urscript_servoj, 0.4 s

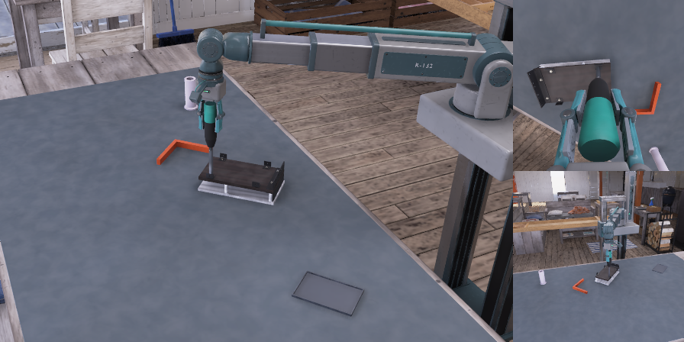R joints 25 93 133 133 1 -92 110, 711 -300 217, 3 2 -100, 71 -70 1, 34. Torso joints 680. Base. Camera 1311 1209 1097, -37 -76 -54, -90 43 2
servoj([0.4336, 1.6180, 0.133, 0.133, 0.0218, -1.6111, 1.9176])
rq_move(164)
set_torso([0.680])
set_base([0.000, 0.000, 0.0000])

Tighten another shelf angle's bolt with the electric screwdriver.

servoj([0.4353, 1.6035, 0.132, 0.132, 0.0220, -1.5938, 1.9156])
rq_move(255)
set_base([0.000, 0.000, 0.0001])
